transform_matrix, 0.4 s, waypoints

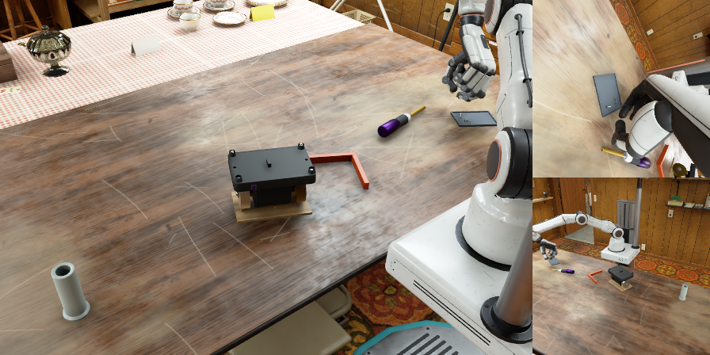R 512 -424 62, 23 39 -89, -97 3 -24, 0, tips 25 53 154, 26 81 156, 9 62 105, -14 57 93, -31 56 84. Camera -271 785 766, 66 -46 -60, -58 -82 0
matrix: 0.068 -0.971 0.227 0.512 -0.922 0.025 0.386 -0.424 -0.381 -0.236 -0.894 0.062; gripper: 0.000; thumb: 0.025 0.053 0.154; index: 0.026 0.081 0.156; middle: 0.009 0.062 0.105; ring: -0.014 0.057 0.093; little: -0.031 0.056 0.084

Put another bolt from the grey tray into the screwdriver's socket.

matrix: -0.303 -0.950 0.070 0.484 -0.934 0.311 0.174 -0.427 -0.187 -0.013 -0.982 0.061; thumb: 0.025 0.053 0.155; ring: -0.014 0.057 0.094; little: -0.030 0.056 0.084
